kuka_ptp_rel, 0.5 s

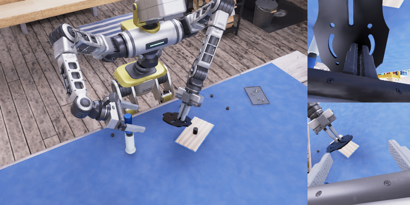R joints -28 137 -2 84 -153 -71 71, 482 -287 1085, 22 86 -47, 97 -26 0, 104. L joints 135 2 -145 112 -7 4 -43, 422 -49 919, 23 -52 -82, 93 37 2, 7. Torso joints 357. Base. Camera 1171 -601 1854, -65 36 -68, 48 88 0

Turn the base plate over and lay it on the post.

R: PTP_REL {A1 -0.11, A2 0.00, A3 0.04, A4 -0.03, A5 0.01, A6 0.03, A7 -0.04}
L: PTP_REL {A1 -1.36, A2 -7.47, A3 -1.11, A4 -0.06, A5 -29.36, A6 17.78, A7 37.60}
L: GRIP(0.0)
